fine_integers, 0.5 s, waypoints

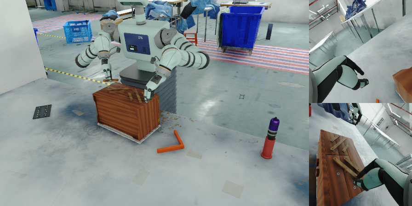R 464 63 245, -8 10 -99, 86 52 -1, 0, tips 14 33 104, 14 46 105, 5 38 53. L 608 400 275, -1 -25 -97, -100 0 1, 6, tips 12 -26 104, 13 -53 106, 5 -37 62. Base. Camera 1343 887 750, -74 -46 -49, -51 86 -4
46410,6258,24456,-14860,-26301,-805,0,1391,3250,10401,1389,4594,10536,534,3775,5291,60770,39977,27516,20834,-20814,2539,635,1247,-2588,10438,1295,-5268,10556,546,-3697,6216,0,0,0

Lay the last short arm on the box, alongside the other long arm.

46487,8213,22221,-15269,-26141,-997,0,1507,4264,10024,1557,3536,10122,534,3774,5275,60773,39994,27515,20832,-20816,2540,663,1262,-2647,10443,1259,-5217,10555,559,-3701,6175,-8,-26,-1
